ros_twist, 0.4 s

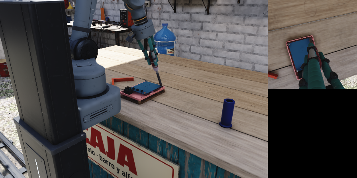R 508 66 931, 29 -15 -94, 47 -84 28, 30. Base. Camera -356 -622 1242, 67 64 -38, 69 -73 -2

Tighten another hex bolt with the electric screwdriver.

twist: {linear: {x: -0.052, y: 0.029, z: -0.021}, angular: {x: -0.21, y: -0.37, z: -0.01}}
gripper: {position: 0.000}
cmd_vel: {linear: {x: 0.000, y: 0.000}, angular: {z: 0.000}}
